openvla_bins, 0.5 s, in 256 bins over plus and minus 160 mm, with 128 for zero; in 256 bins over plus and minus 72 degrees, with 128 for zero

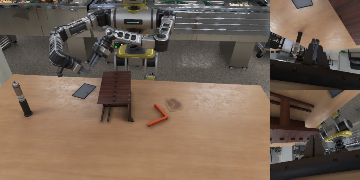R -278 -107 1247, 57 28 77, -62 -47 63, 2. L -249 -148 1247, -54 84 9, 62 47 -63, 12. Base. Camera 888, -1 -79 -61

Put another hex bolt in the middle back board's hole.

129 127 127 128 128 128 0 123 134 128 128 128 128 28 128 128 128
